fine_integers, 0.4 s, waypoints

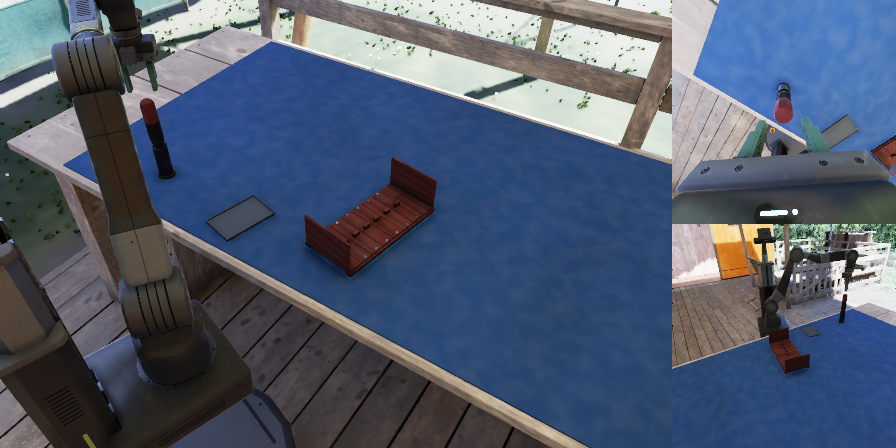R 293 522 274, 0 -2 -100, 84 -54 1, 50. Base. Camera -75 -755 958, 44 59 -68, 79 -61 -2
29312,52170,27384,27447,14997,-115,5000,0,0,0

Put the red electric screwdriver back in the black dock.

done
